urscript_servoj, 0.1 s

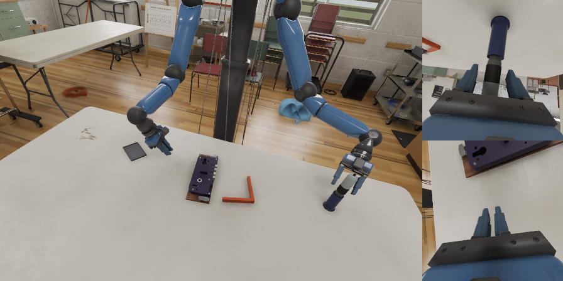R joints 3 26 60 27 -100 85, 539 -141 67, -20 47 -86, 98 10 -18, 14. L joints 58 29 56 50 -78 -85, 522 599 130, 72 -27 -64, 34 94 -1, 62. Torso joints 727. Base. Camera 1161 206 724, -75 -18 -64, -30 95 8
servoj([0.0596, 0.4475, 1.0510, 0.4775, -1.7366, 1.4776]) # right
rq_move(217) # right
servoj([1.0055, 0.5134, 0.9849, 0.8772, -1.3599, -1.4828]) # left
rq_move(87) # left
set_torso([0.727])
set_base([0.000, 0.000, 0.0000])

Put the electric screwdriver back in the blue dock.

servoj([0.0597, 0.4464, 1.0533, 0.4776, -1.7376, 1.4779]) # right
servoj([1.0330, 0.4919, 1.0609, 0.8718, -1.4160, -1.4581]) # left
set_base([0.000, 0.000, -0.0001])
